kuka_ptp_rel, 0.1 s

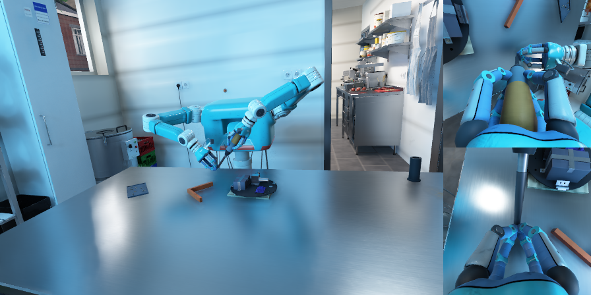R joints 83 52 -84 111 -79 36 -72, 425 -29 62, 0 66 -75, 75 -49 -44, 0, tips 0 -5 123, 5 0 124, 0 6 124, -6 0 124. L joints 119 63 -109 115 -41 34 0, 423 75 179, 1 -61 -79, 67 -58 46, 27, tips 0 22 122, 20 0 122, 0 -18 122, -19 0 122. Torso joints 326. Base. Camera 1597 447 483, -91 -33 -24, -32 94 -9

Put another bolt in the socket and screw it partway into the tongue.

L: PTP_REL {A1 -1.80, A2 0.43, A3 2.17, A4 -0.04, A5 -1.60, A6 0.92, A7 -6.23}
L: GRIP(12.3)
